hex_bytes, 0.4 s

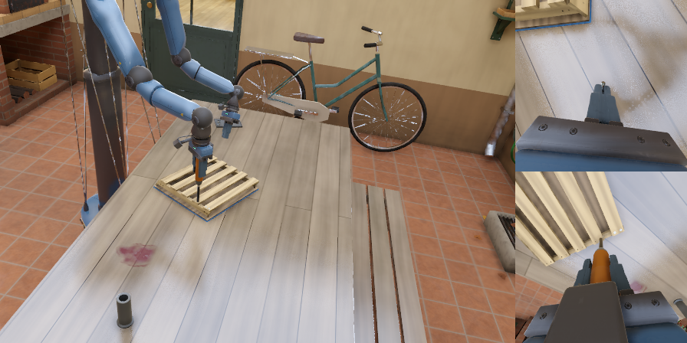R -119 869 1327, 0 100 0, 60 0 -80, 30. L -48 1002 1878, -16 87 -46, -66 26 71, 2. Base. Camera 1065, 6 54 84, 99 -12 0

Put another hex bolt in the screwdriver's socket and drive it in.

800800800800800800FDB9F97818EB7C88FC331FF3800800800
